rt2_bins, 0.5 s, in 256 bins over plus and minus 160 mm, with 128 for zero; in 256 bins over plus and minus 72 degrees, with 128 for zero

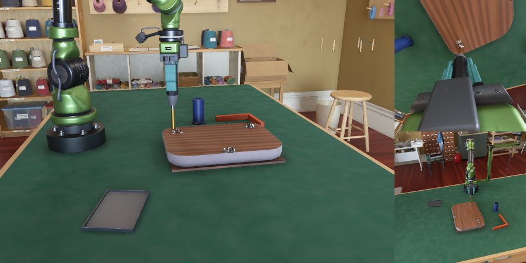R 291 -70 180, 0 0 -100, -25 -97 0, 32. Camera 200 -1078 375, 15 94 -32, 99 -16 -1

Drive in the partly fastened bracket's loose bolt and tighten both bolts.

0 129 120 128 128 128 128 252
